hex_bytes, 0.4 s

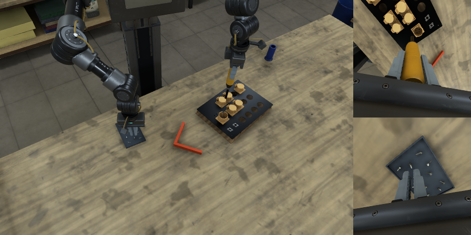R -166 1007 668, 0 100 0, -100 0 -4, 8. L 241 739 781, -1 100 0, -12 0 -99, 30. Base. Camera 1047, 2 80 60, 100 -3 0

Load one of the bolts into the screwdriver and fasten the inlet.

8027FB81E800800800EB2800800800800800800FFF800800800
